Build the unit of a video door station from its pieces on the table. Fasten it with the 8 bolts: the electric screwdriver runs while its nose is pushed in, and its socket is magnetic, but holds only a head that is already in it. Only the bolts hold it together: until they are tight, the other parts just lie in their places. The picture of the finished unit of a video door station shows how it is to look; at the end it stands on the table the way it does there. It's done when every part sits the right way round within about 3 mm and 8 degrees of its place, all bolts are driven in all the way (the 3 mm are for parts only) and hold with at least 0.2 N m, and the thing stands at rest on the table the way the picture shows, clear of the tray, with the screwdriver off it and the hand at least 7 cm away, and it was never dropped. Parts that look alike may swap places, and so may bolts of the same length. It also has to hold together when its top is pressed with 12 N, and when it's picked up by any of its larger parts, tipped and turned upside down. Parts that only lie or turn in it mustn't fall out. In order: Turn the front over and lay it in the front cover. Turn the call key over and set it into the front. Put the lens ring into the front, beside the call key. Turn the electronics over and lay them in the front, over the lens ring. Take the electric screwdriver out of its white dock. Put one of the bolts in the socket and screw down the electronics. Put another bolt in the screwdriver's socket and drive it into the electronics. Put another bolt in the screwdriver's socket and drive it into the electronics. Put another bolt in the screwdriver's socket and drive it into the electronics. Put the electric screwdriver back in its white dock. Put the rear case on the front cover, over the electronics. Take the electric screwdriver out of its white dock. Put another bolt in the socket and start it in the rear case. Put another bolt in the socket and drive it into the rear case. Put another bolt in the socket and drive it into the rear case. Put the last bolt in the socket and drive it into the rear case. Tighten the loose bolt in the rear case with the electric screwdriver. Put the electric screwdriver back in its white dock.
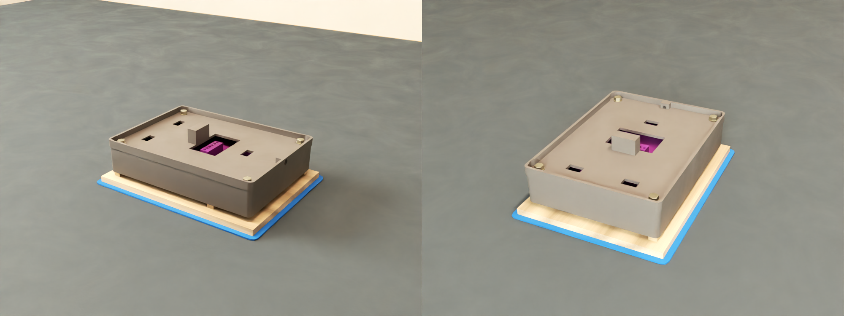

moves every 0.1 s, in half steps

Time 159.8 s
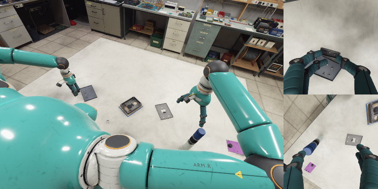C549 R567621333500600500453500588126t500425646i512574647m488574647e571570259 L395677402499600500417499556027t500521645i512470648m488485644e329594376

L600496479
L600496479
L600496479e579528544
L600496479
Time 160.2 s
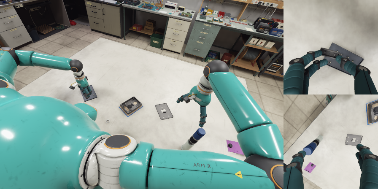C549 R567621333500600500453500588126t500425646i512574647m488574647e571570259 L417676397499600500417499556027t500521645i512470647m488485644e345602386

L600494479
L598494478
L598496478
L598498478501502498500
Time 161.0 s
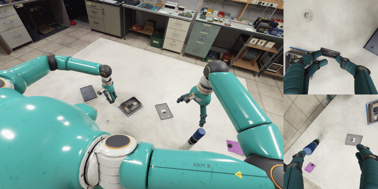C549 R567621333501600500453500588126t500425646i512574647m488574647e570570259 L461674388500600500418500557026t500521645i512470647m488485644e387611394

L599500476
L594504478e596498482
L586508480
L569512485
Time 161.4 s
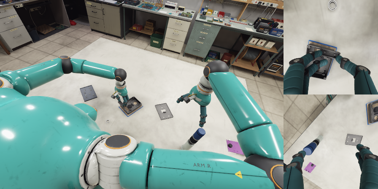C549 R567621333500600500453500588126t500425646i512574647m488574647e570570259 L481675383500600500418499557026t500521645i512470647m488485644e407612390

L550516490500502500500
L528516495
L512512498
L502508501
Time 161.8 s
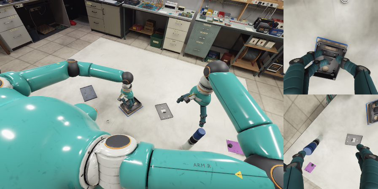C549 R567621333500600500453500588126t500425646i512574647m488574647e570570259 L489678382499600500418499558026t500521645i512470647m488485644e415613386

L500502500
hold
hold
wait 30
L500502500501500498500
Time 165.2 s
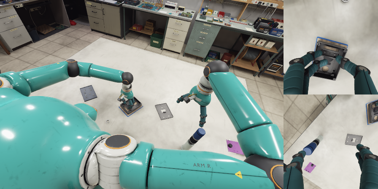C549 R567621333500600500453500588126t500425646i512574647m488574647e570570259 L489679382500600500418499558026t500521645i512470647m488485644e415613387

L498502499502500494500
L496504500505500489500
L496508500507500483500
L494510500507500479500
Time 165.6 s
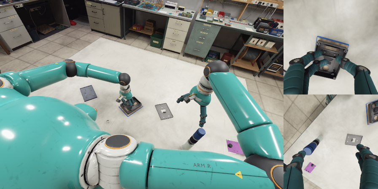C549 R567621333500600500453500588126t500425646i512574647m488574647e570570258 L488680382507600504418504558026t500521645i512470647m488485644e410615388

L494510500507500479500
L496510500506498481500
L496510500507500483500
L496510498505500489500
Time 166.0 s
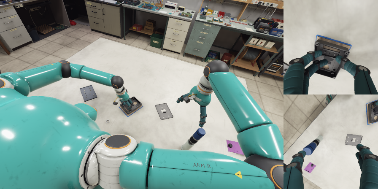C549 R567621333500600500453500588126t500425646i512574647m488574647e570570258 L487682382522597509419513558026t500521645i512470647m488485644e401618389

L498510499502500494500
L498510499
L498508499
L497504501
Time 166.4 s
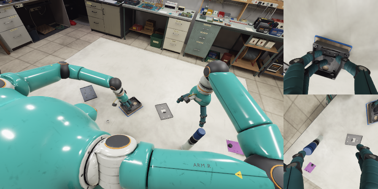C549 R567621333500600500453500588126t500425646i512574647m488574647e570570258 L487684382524597510420514558026t500521645i512470647m488485644e400620389

L496502500
L497502501498500506500
L501504503495500511500
L504504502493500517500
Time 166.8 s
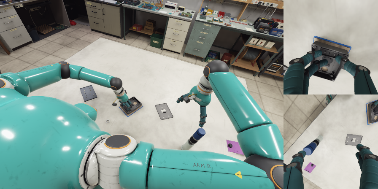C549 R567621333500600500453500588126t500425646i512574647m488574647e570570258 L487684382520598508419512558026t500521644i512470648m488485644e401619389

L504502502492500518500
L506502502492500518500
L506504502494500515500
L504504502496500509500
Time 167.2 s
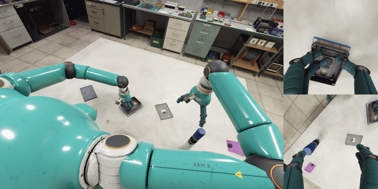C549 R567621333500600500453500588126t500425646i512574647m488574647e570570259 L487685383508600503418505557026t500521644i512470648m488485644e409618387

L502504501
L502502501
L502502501
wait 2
Lt500492497i500514496m500499500
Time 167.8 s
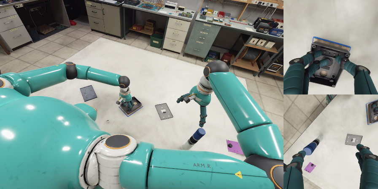C549 R567621333500600500453500588126t500425646i512574647m488574647e570570259 L488686383506600502418504557026t500521644i512470648m488485644e410618387

Lt500500499i500508497m500493501
Lt500507501i500503499m500488503
Lt500509501i500500499m500488502
Lt500509501
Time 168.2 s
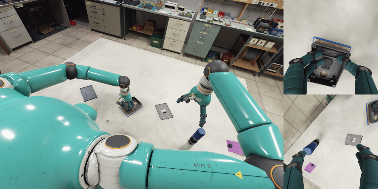C549 R567621333500600500453500588126t500425646i512574647m488574647e570570258 L488686382506600502418504557036t500526645i512471647m488475646e410618387

Lt500507501m500496500
Lt500502500i500501500
hold
Lt500502500
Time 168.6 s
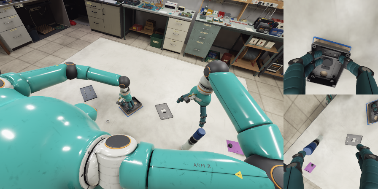C549 R567621333500600500453500588126t500425646i512574647m488574647e570570258 L488686382506600502418504557041t500529645i512471647m488471646e410618387

hold
Lt500503501
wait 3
L499500502i500501500
L499496502
L499488502
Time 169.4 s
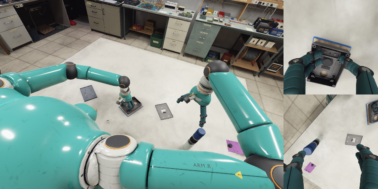C549 R567621333500600500453500588126t500425646i512574647m488574647e570570259 L488685383506600502418504557042t500530646i512471647m488471646e410618387

L500472500t500503500
L500464500
L500466500t500499500
L501476498
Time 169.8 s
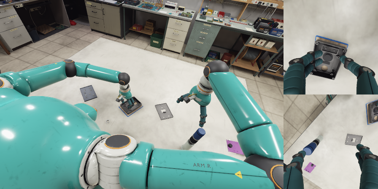C549 R567621333500600500453500588126t500425646i512574647m488574647e570570259 L488679383506600502418504557044t500532646i512471647m488471646e410614388

L501488498t500498500
L500496500
hold
hold
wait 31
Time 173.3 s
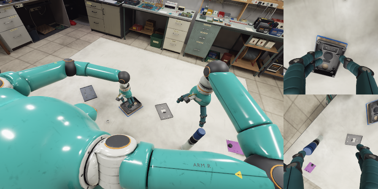C549 R567621333500600500453500588126t500425646i512574647m488574647e570570259 L488677383506600502418504557042t500530646i512471647m488471646e410614388

L500492500
L500482500
L500476500
L500474500
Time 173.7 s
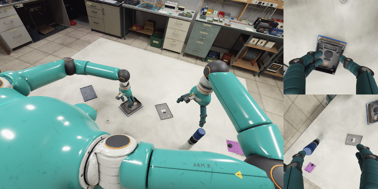C549 R567621333500600500453500588126t500425646i512574647m488574647e570570258 L488673383506600502418504557042t500530646i512471647m488471646e410612389

L500474500e502480505
L500480500
L500490500
L500496500
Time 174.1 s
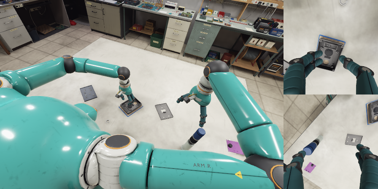C549 R567621333500600500453500588126t500425646i512574647m488574647e570570259 L488670383506600502418504557042t500530646i512471647m488471646e410609390

hold
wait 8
B500498500
B500495500
B500490500
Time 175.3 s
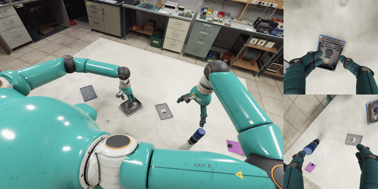C549 R568621333501600500453500588126t500425646i512574647m488574647e571570258 L488670382506600502418504557042t500530646i512471647m488471646e411609389

B500485500
B500480500
B500476500
B500473500
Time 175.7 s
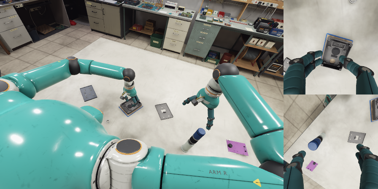C549 R576621329501600500453500588126t500425646i512574647m488574647e579570255 L496670379506600502418504557042t500530646i512471647m488471646e418609386

B499470500
B499467500
B500465500
B500464500
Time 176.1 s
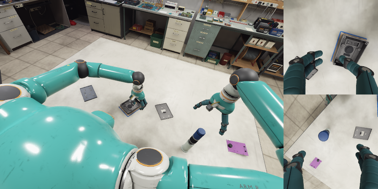C549 R589621324500600500453500588126t500425646i512574647m488574647e592570250 L509670374506600502418504557042t500530646i512471647m488471646e432609381

B500463500
B500463500
B500464500
B499465500
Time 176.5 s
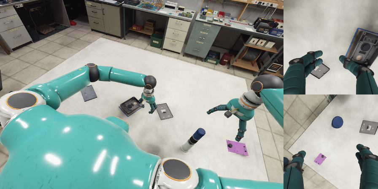C549 R604621318500600500453500588126t500425646i512574647m488574647e607570244 L524670368506600502418504557042t500530646i512471647m488471646e446609375

B499467500
B500469500
B500473500
B500476500
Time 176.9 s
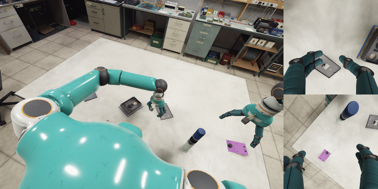C549 R617621312500600500453500588126t500425646i512574647m488574647e619570238 L537670362506600502418504557042t500530646i512471647m488471646e459609369

B500480500
B500485500
B500490500
B500494500
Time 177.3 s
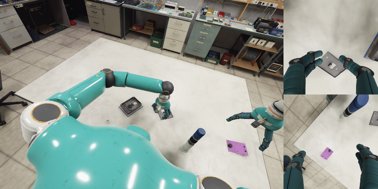C549 R623621310500600500453500588126t500425646i512574647m488574647e626570236 L544670360506600502418504557042t500530646i512471647m488471646e466609367

hold
hold
hold
hold
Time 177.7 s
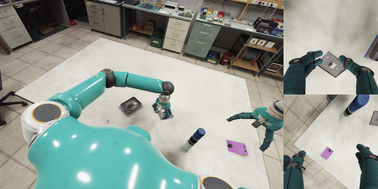C549 R623621310500600500453500588126t500425646i512574647m488574647e626570235 L544670360506600502418504557042t500530646i512471647m488471646e466609367

hold
hold
hold
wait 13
L498500499t500497500i500502500m500502500
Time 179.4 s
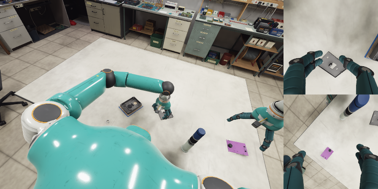C549 R623621310500600500453500588126t500425646i512574647m488574647e626570235 L544670360506600502418504557042t500530646i512471647m488471646e466609366

L489500500500502500500t500496499i500503500
L477502499500504500500t500491498i500506499m500506499
L455504499499508502500t500488497i500510498m500509498
L434504496499512502500t500489497i500509498m500509498
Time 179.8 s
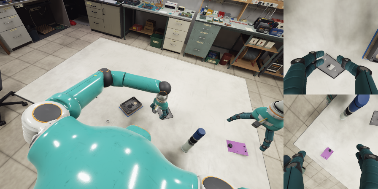C549 R623621310500600500453500588126t500425646i512574647m488574647e626570235 L538670359506600502420503560028t500522644i512477646m488477646e461610368

L419504496501516503500t500490497i500509498m500509498
L408506496501518503500t500494499m500506499
L405508495499518502500t500495499i500506499m500506499
L405508495498518504500t500508504i500495503m500496503
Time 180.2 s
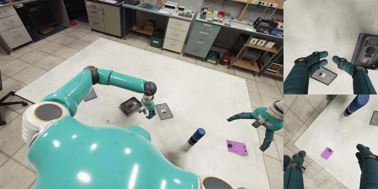C549 R623621310500600500453500588126t500425646i512574647m488574647e626570235 L519671358505600502428502570009t500512642i512486644m488486644e443610371

L405506495498518504500i500494503
L405506495498518504500
L404506497501518503500
L402508496501518503500i500499500m500499500
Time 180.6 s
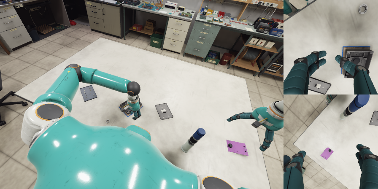C549 R623621310500600500453500588126t500425646i512574647m488574647e626570235 L498673357503600501439501579023t500521645i512481647m488481647e423608370

L402508496498518504500e409474479
L402508496498518504500
L404508497499518502500
L405508495498518504500
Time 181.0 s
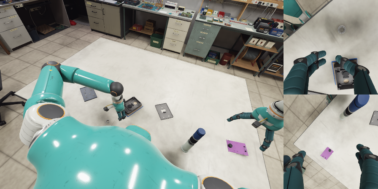C549 R623621310500600500453500588126t500425646i512574647m488574647e626570235 L477675356502600501450500587024t500521646i512480647m488480647e402602364

L414510494498516504500
L424514494499514502500
L443518496499512502500
L462520497499508502500
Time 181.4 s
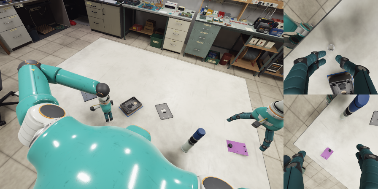C549 R623621310500600500453500588126t500425646i512574647m488574647e626570235 L460677355500600500460500592024t500521646i512480647m488480647e389596356

L481520499
L494516500
hold
hold
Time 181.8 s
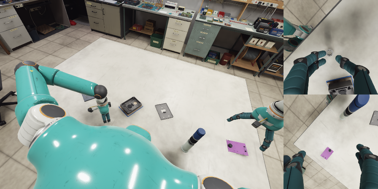C549 R623621310500600500453500588126t500425646i512574647m488574647e626570235 L458681355500600500461500592024t500521646i512480647m488480647e387597355

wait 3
L500502500
hold
L500500500
hold
hold
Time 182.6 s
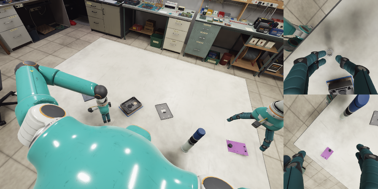C549 R623621310500600500453500588126t500425646i512574647m488574647e626570235 L458681355500600500461500592024t500521646i512480647m488480647e387597355

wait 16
L500502500
L503508499
L505516498
L505526498
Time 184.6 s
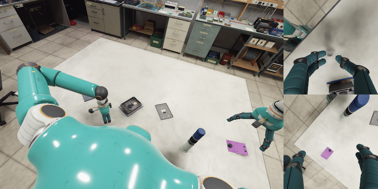C549 R623621310500600500453500588126t500425646i512574647m488574647e626570235 L458683354500600500461500592024t500521646i512480647m488480647e388599355

L505532498
L505528498
L503522499
L500514500
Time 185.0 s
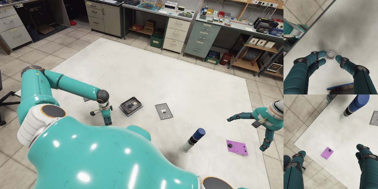C549 R623621310500600500453500588126t500425646i512574647m488574647e626570235 L459689354500600499461500592024t500521646i512480647m488480647e389603356

L500510500
hold
hold
Lt500496500i500504500m500504500
Lt500495500i500505500m500505500
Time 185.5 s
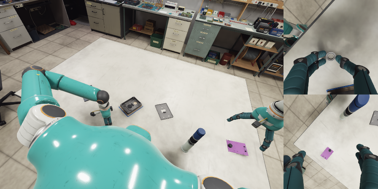C549 R623621310500600500453500588126t500425646i512574647m488574647e626570235 L459690354500600500461500592022t500520646i512481647m488481647e390604356

Lt500495500i500505500m500505500
Lt500495500i500506500m500505500
Lt500498499i500502499m500502499
Lt500495497i500504498m500504498
Lt500493497i500506498m500506498
Lt500493498
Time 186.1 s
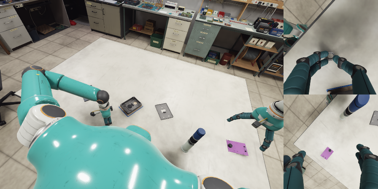C549 R623621310500600500453500588126t500425646i512574647m488574647e626570235 L459689354500600500461500592008t500513644i512487646m488487646e390604356

Lt500495499i500505499m500505499
Lt500494498i500506498m500505498
Lt500493498m500506498
Lt500492497i500507498
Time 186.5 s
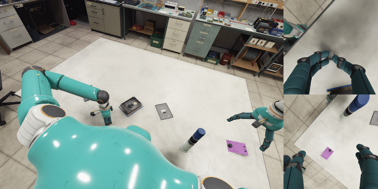C549 R623621310500600500453500588126t500425646i512574647m488574647e626570235 L459689354500600500461500592007t500512645i512488646m488489646e390604356

Lm500507498
Li500507497
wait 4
L500498500
L500494500
L503484503
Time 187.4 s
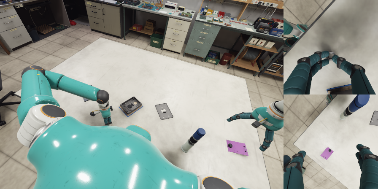C549 R623621310500600500453500588126t500425646i512574647m488574647e626570235 L459689354500600500461500592007t500512645i512488646m488489646e389603356

L510472508
L523464518
L538462533
L555466549e545492532
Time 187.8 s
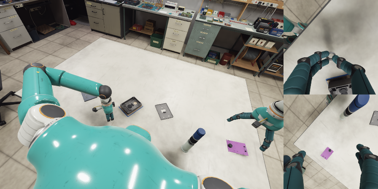C549 R623621310500600500453500588126t500425646i512574647m488574647e626570235 L464682358500600500461500592007t500512645i512488646m488489646e393601358

L568472561
L574478568
L577484571
L578488572503500499500
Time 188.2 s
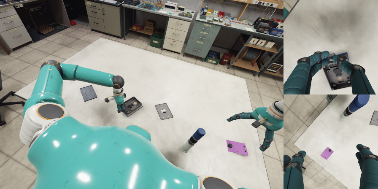C549 R623621310500600500453500588126t500425646i512574647m488574647e626570236 L480677372500600499461501592007t500512645i512488646m488489646e407602366

L577492571
L575496568
L572500567
L559508555
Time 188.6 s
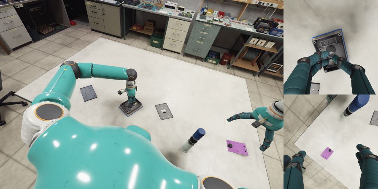C549 R623621310501600500453500588126t500425646i512574647m488574647e626570235 L496676388500600500461500592006t500512645i512488646m488489646e424605371

L546514541
L527518524
L514516512
L505510504
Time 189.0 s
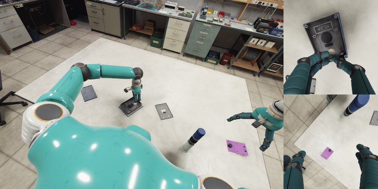C549 R623621310500600500453500588126t500425646i512574647m488574647e626570235 L503679394500600500461500592006t500512645i512488646m488489646e433607371

L499504502
hold
hold
hold
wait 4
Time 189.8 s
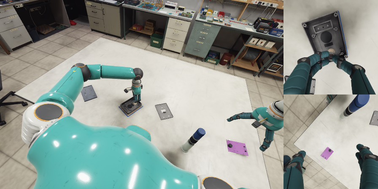C549 R623621310500600500453500588126t500425646i512574647m488574647e626570235 L503680394500600500461500592006t500512645i512488646m488489646e433607371

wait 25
L500502500
L500510500
L500520500
L500526500498500499500
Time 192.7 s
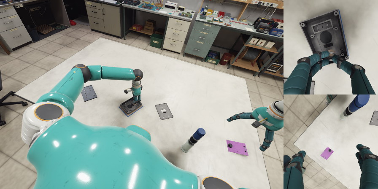C549 R623621310500600500453500588126t500425646i512574647m488574647e626570235 L503682394500600500461500592006t500512645i512488646m488489646e433608371

L500524500
L500520500e504504500
L502512501
L502508501
